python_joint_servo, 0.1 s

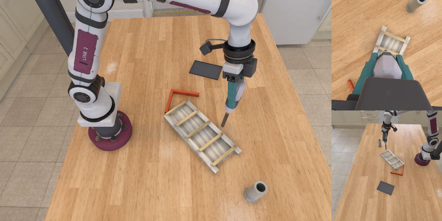R joints -1 20 88 -33 76 18, 440 -38 1027, 14 -18 -98, -57 -82 7, 33. Camera 282 -392 1489, -7 57 -82, 100 3 -6
arm.servo_j([-0.014, 0.348, 1.536, -0.576, 1.327, 0.311])
arm.gripper.move(0.033)

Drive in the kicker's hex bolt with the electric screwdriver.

arm.servo_j([-0.126, 0.273, 1.674, -0.555, 1.268, 0.374])
arm.gripper.move(0.023)
